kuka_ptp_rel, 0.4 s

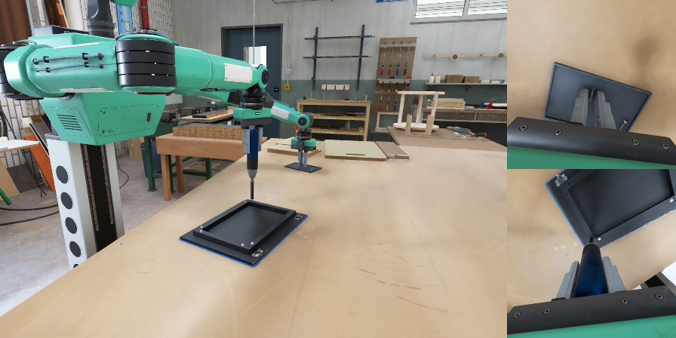R joints 92 2 -92 90 -89 88 -67, 508 124 198, 0 0 -100, -42 -91 0, 34. L joints 40 77 -55 77 83 -73 -100, 504 671 15, 0 0 -100, 99 -14 0, 12. Torso joints 611. Base. Camera 913 -687 391, -43 86 -28, 90 44 0

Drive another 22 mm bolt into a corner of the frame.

R: PTP_REL {A1 -0.59, A2 -0.05, A3 -0.50, A4 -0.24, A5 -0.53, A6 -0.49, A7 -0.18}
R: GRIP(0.2)
L: PTP_REL {A1 0.07, A2 -0.12, A3 0.00, A4 -0.19, A5 -0.03, A6 -0.09, A7 -0.09}
L: GRIP(12.0)
